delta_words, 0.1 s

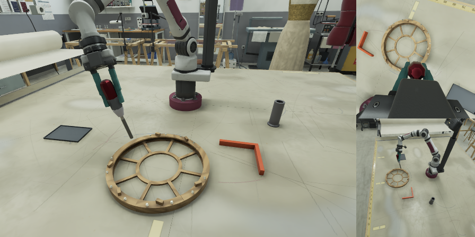R -191 221 497, 26 92 -28, -96 22 -17, 32. Camera 418, 0 49 87, 100 1 0

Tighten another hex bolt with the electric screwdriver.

R left 15 up 5 near 39 tipnear 3 cw 8 tipleft 9 close 31
